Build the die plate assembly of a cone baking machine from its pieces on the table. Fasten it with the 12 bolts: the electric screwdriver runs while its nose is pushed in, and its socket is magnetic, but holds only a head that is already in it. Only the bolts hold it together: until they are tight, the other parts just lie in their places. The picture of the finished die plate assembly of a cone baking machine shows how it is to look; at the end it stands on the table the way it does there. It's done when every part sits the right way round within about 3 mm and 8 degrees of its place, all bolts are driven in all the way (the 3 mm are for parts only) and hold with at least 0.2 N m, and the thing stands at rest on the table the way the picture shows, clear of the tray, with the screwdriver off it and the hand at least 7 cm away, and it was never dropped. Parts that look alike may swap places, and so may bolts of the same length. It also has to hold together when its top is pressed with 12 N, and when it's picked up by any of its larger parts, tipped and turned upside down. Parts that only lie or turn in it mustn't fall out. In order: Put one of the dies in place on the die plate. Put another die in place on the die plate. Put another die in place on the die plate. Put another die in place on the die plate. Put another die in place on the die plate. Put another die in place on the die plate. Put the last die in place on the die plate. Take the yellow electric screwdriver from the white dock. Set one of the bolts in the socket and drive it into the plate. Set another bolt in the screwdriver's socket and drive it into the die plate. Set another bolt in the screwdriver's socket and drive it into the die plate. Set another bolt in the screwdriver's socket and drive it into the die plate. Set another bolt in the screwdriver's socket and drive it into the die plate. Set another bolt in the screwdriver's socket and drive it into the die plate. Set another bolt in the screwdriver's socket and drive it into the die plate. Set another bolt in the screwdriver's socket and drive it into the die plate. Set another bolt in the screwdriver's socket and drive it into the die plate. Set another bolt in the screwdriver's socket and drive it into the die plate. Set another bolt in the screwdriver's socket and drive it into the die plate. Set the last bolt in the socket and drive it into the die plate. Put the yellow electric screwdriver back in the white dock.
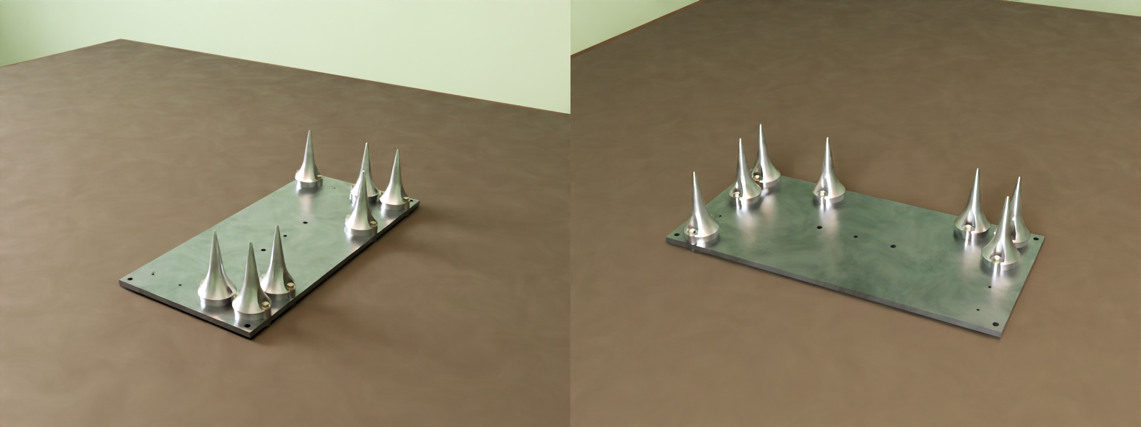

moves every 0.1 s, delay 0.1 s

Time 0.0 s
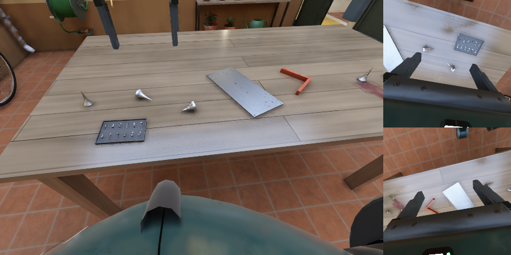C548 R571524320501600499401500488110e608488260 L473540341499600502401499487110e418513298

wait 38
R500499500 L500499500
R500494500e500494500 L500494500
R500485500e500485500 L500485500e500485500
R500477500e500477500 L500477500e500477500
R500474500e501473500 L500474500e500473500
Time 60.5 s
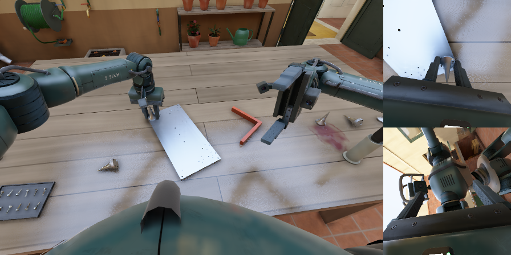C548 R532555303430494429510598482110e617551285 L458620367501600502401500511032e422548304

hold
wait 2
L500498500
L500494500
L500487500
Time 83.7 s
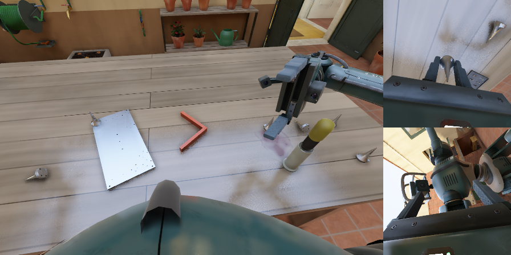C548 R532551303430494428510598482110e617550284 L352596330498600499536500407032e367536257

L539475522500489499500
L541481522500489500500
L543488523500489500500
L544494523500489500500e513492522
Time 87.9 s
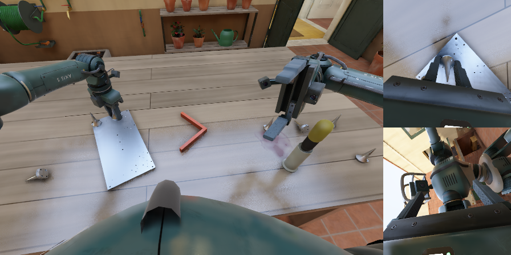C548 R532551303430494429510598482110e617550284 L423621369500600499586500449032e404548298

L500502500
L500500500
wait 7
L500500500500499500514
L501500500500499500509
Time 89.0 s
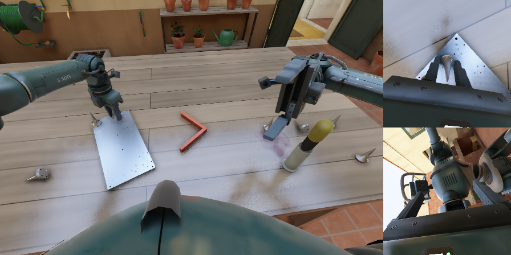C548 R532551303430494429510598482110e617550284 L423621369500600499586500449032e405548298

hold
L500500500
L499498500
L499495500
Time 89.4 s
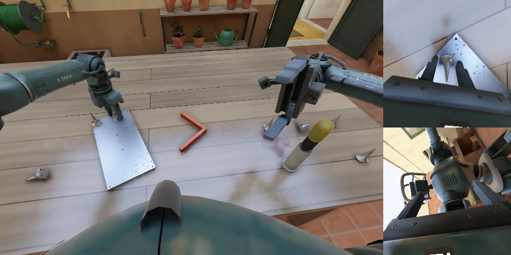C548 R532551303430494429510598482110e617550284 L423621369500600499587500450041e405548298

L500490500
L500483500
L500477500
L500470500
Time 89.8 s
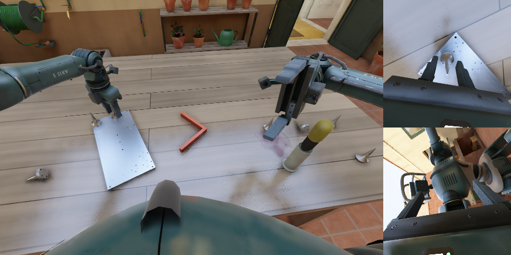C548 R532551303430494429510598482110e617550284 L423616369500600499587500450041e404546297

L500469500
L500472500
L499479500
L499485500
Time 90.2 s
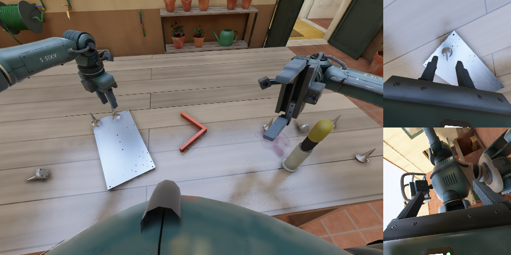C548 R532551303430494429510598482110e617550284 L422603369500600499587500450041e402539297

L500491500
hold
hold
hold
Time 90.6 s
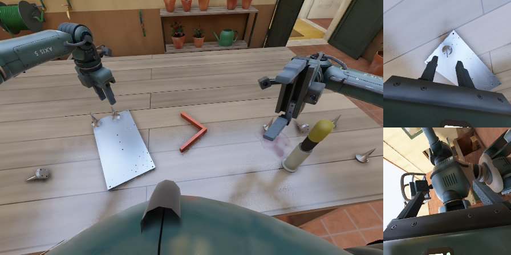C548 R532551303430494429510598482110e617550284 L422601369500600499587500450041e401538297

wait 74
R500500501500500500460 L500500500500500500540
R503502505503501500460 L500499497500500499540
R506505510507503501460 L502497494499500499540
R512510519514505502460 L503493489498499498540
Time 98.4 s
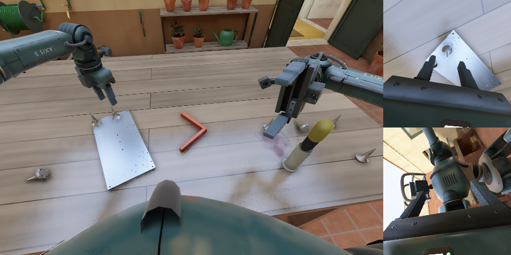C548 R532552303430495429510598484097e617550285 L423600369500600499587499450055e401538296

R517514527520507502462 L505490485497499496540
R522518536525508502500 L506487481497499495537
R526520542529509503500 L507485477496499495500
R527522544532509503500 L507484476496498494500
